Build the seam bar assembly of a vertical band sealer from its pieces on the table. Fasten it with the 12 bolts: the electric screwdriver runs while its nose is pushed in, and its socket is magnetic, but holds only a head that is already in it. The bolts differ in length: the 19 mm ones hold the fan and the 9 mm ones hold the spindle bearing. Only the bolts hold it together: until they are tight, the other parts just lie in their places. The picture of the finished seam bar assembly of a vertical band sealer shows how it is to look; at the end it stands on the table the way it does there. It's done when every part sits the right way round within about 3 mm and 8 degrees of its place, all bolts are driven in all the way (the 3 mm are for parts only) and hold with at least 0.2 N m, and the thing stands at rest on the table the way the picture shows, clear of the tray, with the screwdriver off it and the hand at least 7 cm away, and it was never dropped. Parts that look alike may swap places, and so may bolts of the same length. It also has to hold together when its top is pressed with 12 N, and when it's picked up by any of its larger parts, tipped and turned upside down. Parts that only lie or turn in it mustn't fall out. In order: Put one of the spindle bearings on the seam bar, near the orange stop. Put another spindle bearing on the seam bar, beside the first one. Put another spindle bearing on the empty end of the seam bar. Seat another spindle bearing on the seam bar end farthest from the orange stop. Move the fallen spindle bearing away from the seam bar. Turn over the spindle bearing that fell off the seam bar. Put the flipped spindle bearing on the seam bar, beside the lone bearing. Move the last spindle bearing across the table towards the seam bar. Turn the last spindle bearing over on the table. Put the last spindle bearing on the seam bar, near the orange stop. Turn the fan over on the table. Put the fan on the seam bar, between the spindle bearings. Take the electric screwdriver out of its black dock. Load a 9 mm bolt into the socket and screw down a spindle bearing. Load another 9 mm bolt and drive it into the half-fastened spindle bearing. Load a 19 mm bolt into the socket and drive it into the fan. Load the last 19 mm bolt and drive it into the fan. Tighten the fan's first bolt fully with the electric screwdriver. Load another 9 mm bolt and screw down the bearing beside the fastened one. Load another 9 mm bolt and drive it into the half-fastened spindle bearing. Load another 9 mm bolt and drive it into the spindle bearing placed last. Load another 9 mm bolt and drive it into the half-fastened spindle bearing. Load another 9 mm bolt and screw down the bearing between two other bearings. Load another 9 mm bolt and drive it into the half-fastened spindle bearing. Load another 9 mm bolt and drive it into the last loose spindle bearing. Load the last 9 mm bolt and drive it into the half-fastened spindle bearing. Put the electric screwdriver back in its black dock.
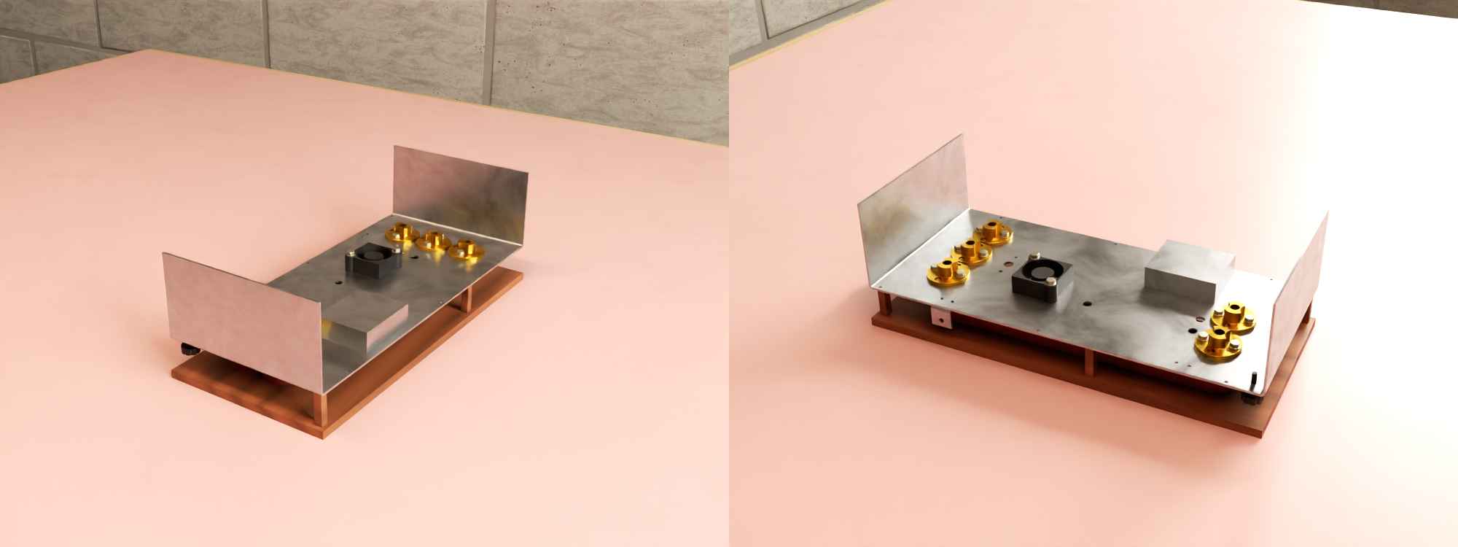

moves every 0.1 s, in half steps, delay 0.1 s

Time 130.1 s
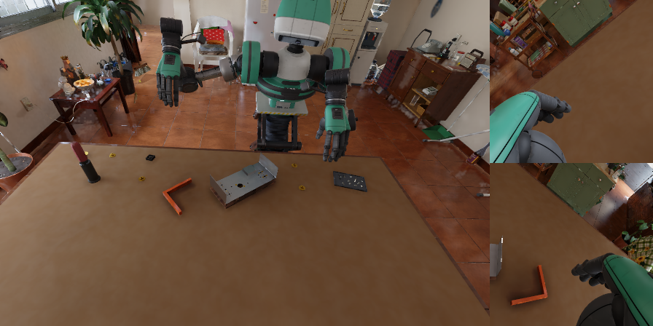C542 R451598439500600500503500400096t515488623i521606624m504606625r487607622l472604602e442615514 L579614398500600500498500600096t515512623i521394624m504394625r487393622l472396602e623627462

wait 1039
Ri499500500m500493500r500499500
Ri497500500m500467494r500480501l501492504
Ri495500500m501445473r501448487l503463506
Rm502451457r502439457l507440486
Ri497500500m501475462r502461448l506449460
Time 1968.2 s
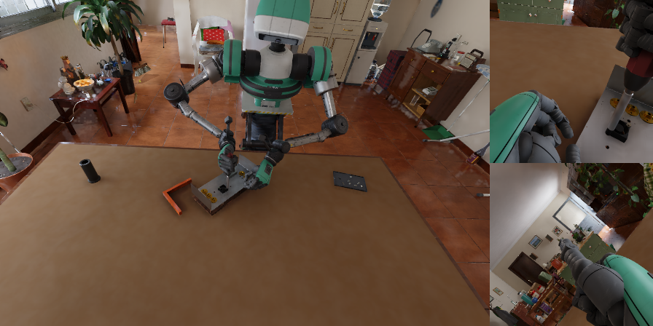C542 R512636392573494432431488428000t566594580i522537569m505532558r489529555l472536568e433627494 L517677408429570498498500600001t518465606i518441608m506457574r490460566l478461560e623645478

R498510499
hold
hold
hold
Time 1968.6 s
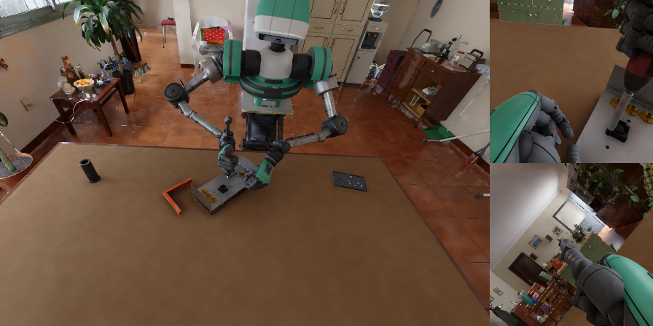C542 R512636392573494432431488428000t566594580i522537569m505532558r489529555l472536568e433627495 L517677408429570498498500600001t518465606i518441608m506457574r490460566l478461560e623645478

R500508500
hold
hold
hold
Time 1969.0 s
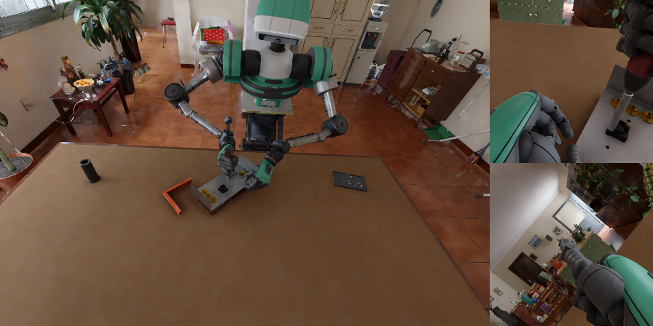C542 R512637392573494432431488428000t566594580i522537569m505532558r489529555l472536568e433627495 L517677408429570498498500600001t518465606i518441608m506457574r490460566l478461560e623645478

hold
hold
hold
hold
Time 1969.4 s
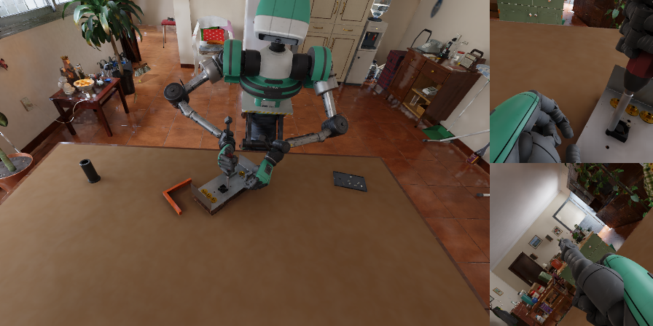C542 R512637392573494432431488428000t566594580i522537569m505532558r489529555l472536568e433627495 L517677408429570498498500600001t518465606i518441608m506457574r490460566l478461560e623645478

hold
hold
R500508500
hold
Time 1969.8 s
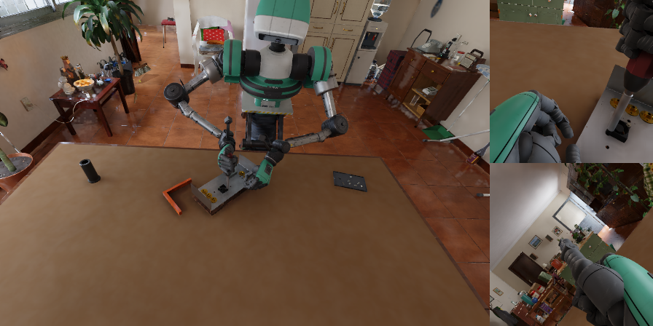C542 R512637392573494432431488428000t566594580i522537569m505532558r489529555l472536568e433627495 L517677408429570498498500600001t518465606i518441608m506457574r490460566l478461560e623645478

hold
hold
hold
R500508500498500496500r500502497
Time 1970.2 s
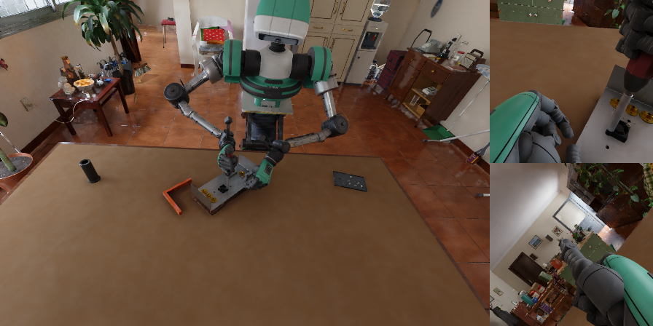C542 R512637392573494432431488428000t566594580i522537569m505532558r489529555l472536568e433627495 L517677408429570498498500600001t518465606i518441608m506457574r490460566l478461560e623645478

hold
hold
hold
hold
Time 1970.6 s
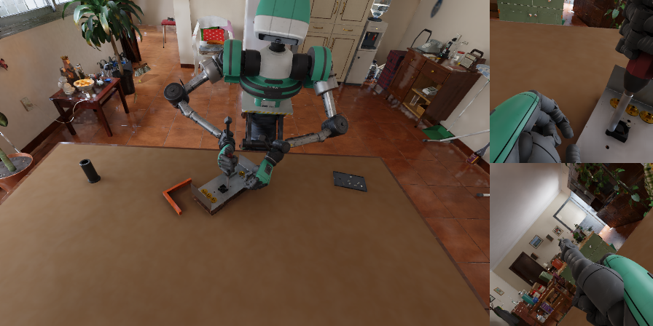C542 R512637392573493432432488428000t566594580i522537569m505532558r489529555l472536568e433627495 L517677408429570498498500600001t518465606i518441608m506457574r490460566l478461560e623645478

hold
R500506500
R498500499
R497494501
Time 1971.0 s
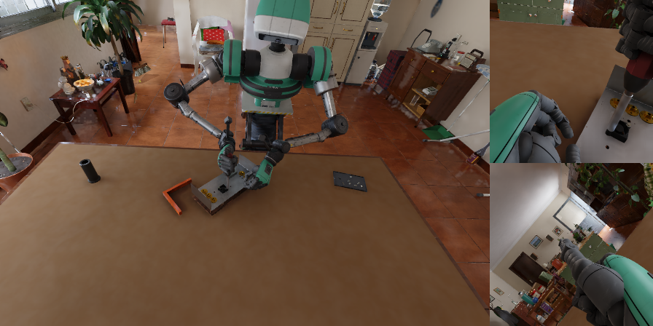C542 R512637392573493432432488428000t566594580i522537569m505532558r489529555l472536568e433627495 L517677408429570498498500600001t518465606i518441608m506457574r490460566l478461560e623645478

R496490502
R495486504
R498476503
R501472503
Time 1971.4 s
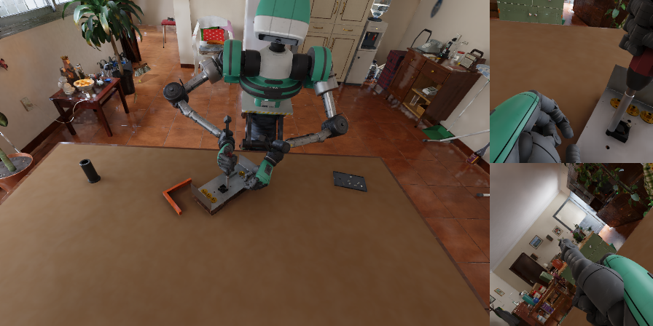C542 R512635392573492432432489428000t566594580i522537569m505532558r489529555l472536568e432627495 L517677407429570499498500600001t518465606i518441608m506457574r490460566l478461560e623645478

hold
R500494500
hold
hold
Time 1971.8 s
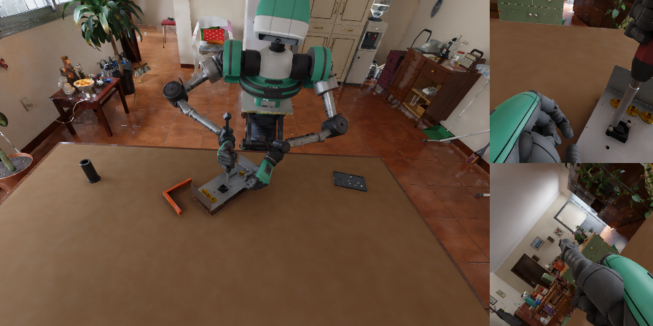C542 R512632392573491432431488428000t566594580i522537569m505532558r489529555l472536568e432626495 L517677407429570498498500600001t518465606i518441608m506457574r490460566l478461560e623644478

hold
hold
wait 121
L508496503504498498500t500502500i500499500
L528482509512492493500
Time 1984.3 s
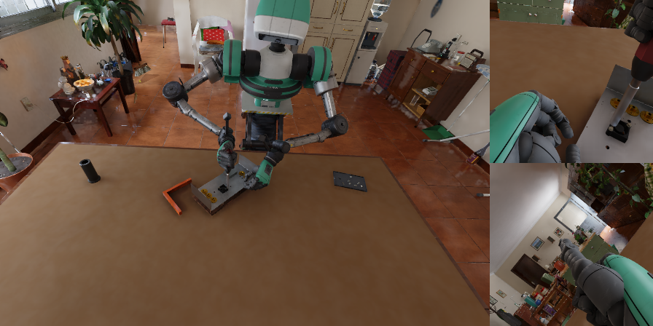C542 R511632392573491432431488428000t566594580i522537569m505532558r489529555l472536568e432626495 L517677407429570499498500600001t518465606i518441608m506457574r490460566l478461560e623645478

L549470513519486486500e531476489
L564462516525482481500
L567460518529480478500
L567458518529480478500
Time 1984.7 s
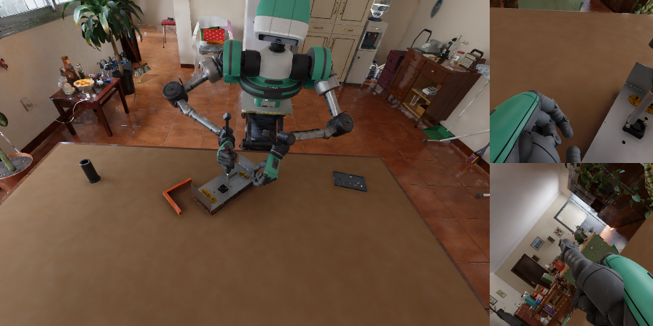C542 R512632392573491432431488428000t566594580i522537569m505532558r489529555l472536568e432626495 L527672410436577502487487598003t518467606i518440608m506457574r490460566l478461560e628641477

L569462519528480480500
L575462521524478478500
L581466523523476477500e525466491
L584470522522476474500
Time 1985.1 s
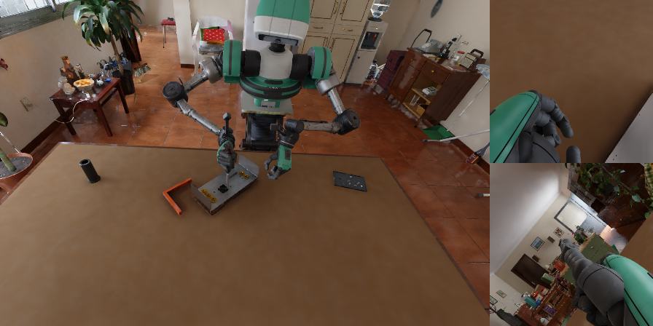C542 R511632392573491432431488428000t566594580i522537569m505532558r489529555l472536568e432626495 L542665415446584507469473591004t518467606i518440608m506457574r490460566l478461560e633636475

L587478521519474474500
L592486525517472475500
L595490527514470476500
L595494530512470474500e534480513
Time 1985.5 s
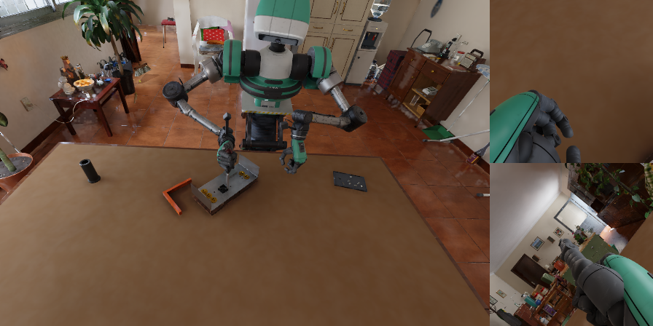C542 R511632392573491432431488428000t566594580i522537569m505532558r489529555l472536568e432626495 L560661420459591509449469580004t518467606i518440608m506457574r490460566l478461560e638630475

L595496530509470475500
L598498529505468477500
L601500529503466478500e548470525
L602500527502464479500e552462527
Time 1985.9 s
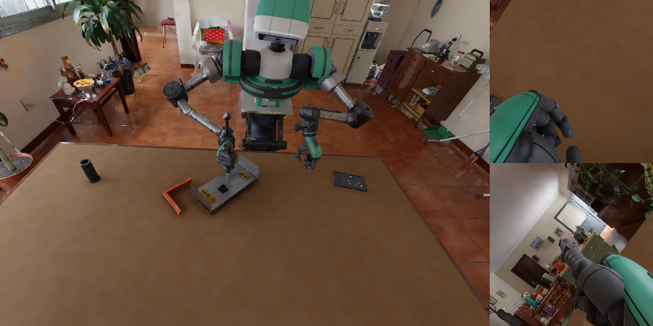C542 R511632392573491432431488428000t566594580i522537569m505532558r489529555l472536568e432626495 L577661425470595507431474567004t518467606i518440608m506457574r490460566l478461560e646627479

L600502526499464480500e552456527
L595510527497462483500e547464534
L588516527494462487500
L582522525492462490500
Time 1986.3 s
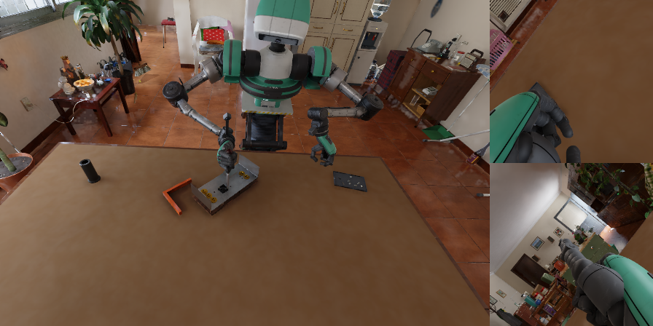C542 R512632392573491432431488428000t566594580i522537569m505532558r489529555l472536568e432626495 L597662430482598500413484548004t518467606i518440608m506457574r490460566l478461560e656620485

L577530525491462492500
L574536523490462493500
L572540519489462495500
L568544521489462498500
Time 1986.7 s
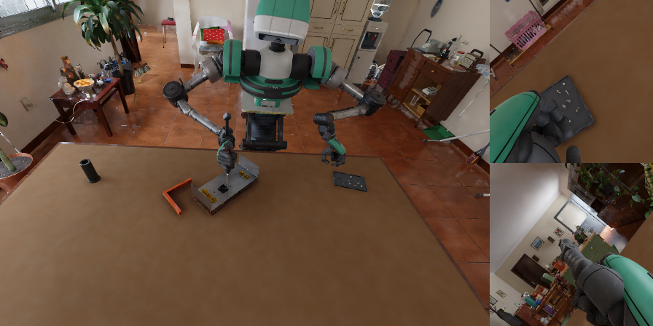C542 R511632392573491432431488428000t566594580i522537569m505532558r489529555l472536568e432626495 L613667434489599490403491524004t518467606i518440608m506457574r490460566l478461560e663618494

L567546523488462499500
L564546523487464501500
L557544519487466501500
L542542513490474501500
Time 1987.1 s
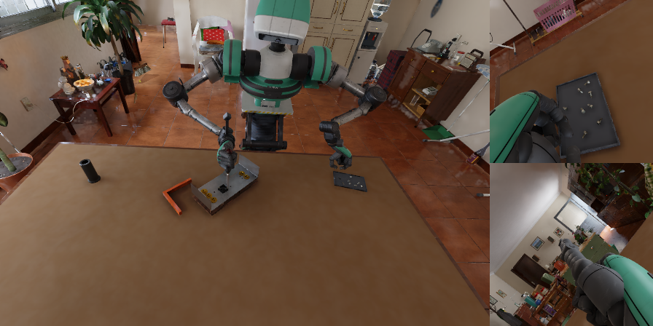C542 R511632392573491432431488428000t566594580i522537569m505532558r489529555l472536568e432625495 L628678439494597478400493495004t518467606i518440608m506457574r490460566l478461560e667617503

L526536508493484500500
L514520504497492501500
hold
hold
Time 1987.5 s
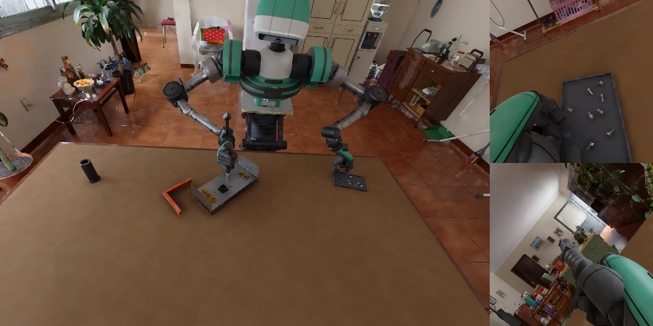C542 R511632392573491432431488428000t566594580i522537569m505532558r489529555l472536568e432626495 L633684440496596473401492485004t518467606i518440608m506457574r490460566l478461560e668617506

L499500502
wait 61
L499508497500498500500
L498520492500494500500
L499526487500492500500
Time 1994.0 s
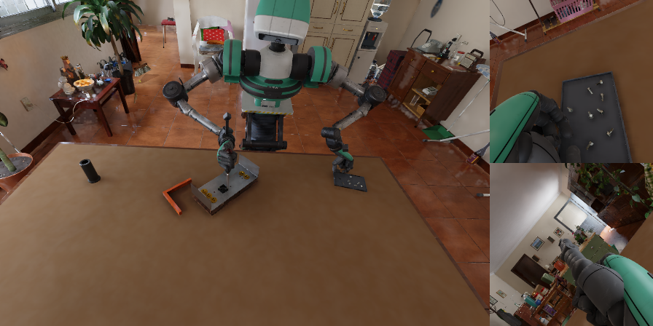C542 R511632392573491432431488428000t566594580i522537569m505532558r489529555l472536568e432625495 L633684440496596474402492485004t518467606i518440608m506457574r490460566l478461560e668618506

L499522487500492500500
L499516490500492500500
L500512493500492500500
L499510494
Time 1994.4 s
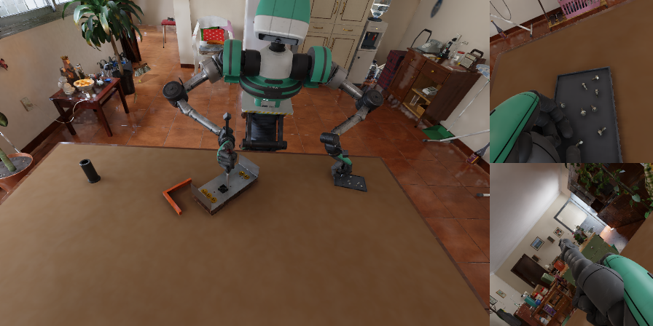C542 R511632392573491432431488428000t566594580i522537569m505532558r489529555l472536568e432626495 L633689437498596474403492478004t518467606i518440608m506457574r490460566l478461560e665621503

L499508497
L498506499
L500504500
hold
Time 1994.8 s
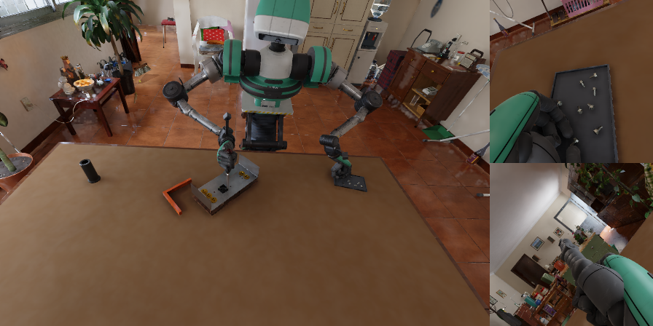C542 R511632392573491432431488428000t566594580i522537569m505532558r489529555l472536568e432626495 L632691437498596474403492477003t518467606i518440608m506457574r490460566l478461560e664623502

L500504500
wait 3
Li499498501
hold
hold
Li499498502
hold
L497502501
L494504498
L494504498499498502500
